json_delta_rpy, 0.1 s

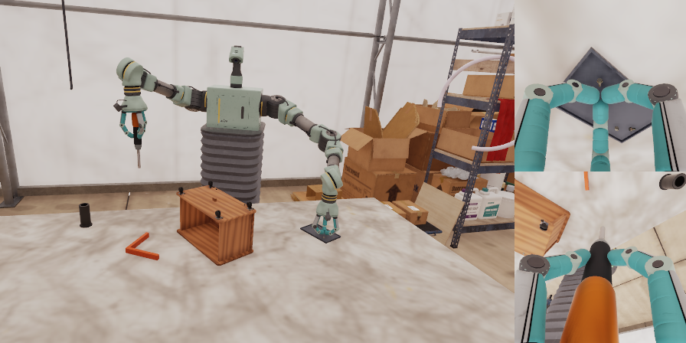R 598 -291 391, 1 7 -100, -69 -72 -6, 22, tips 0 -21 144, 16 9 144, -16 10 144. L 539 474 20, 0 0 -100, 42 -91 0, 5, tips 0 10 133, 9 -5 132, -9 -5 132. Base. Camera 1869 270 705, -95 -7 -31, -9 99 6

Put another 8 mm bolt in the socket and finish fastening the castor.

{"right": {"grip": 0.05}, "left": {"position": {"x": 0.2, "y": 0.0, "z": -2.0}}}
